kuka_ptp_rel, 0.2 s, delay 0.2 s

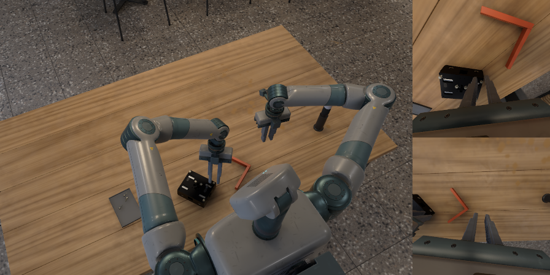R joints 93 64 -96 127 89 -87 -107, 473 -330 176, 0 0 -100, -17 -98 0, 21. L joints 97 -5 -121 91 -65 69 49, 447 -73 61, -28 17 -95, -57 -82 2, 22. Torso joints 692. Base. Camera -162 278 1403, 50 -26 -83, -45 -90 1

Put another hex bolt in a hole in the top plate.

L: PTP_REL {A1 0.86, A2 0.49, A3 0.51, A4 0.73, A5 0.48, A6 0.44, A7 0.07}
L: GRIP(23.2)
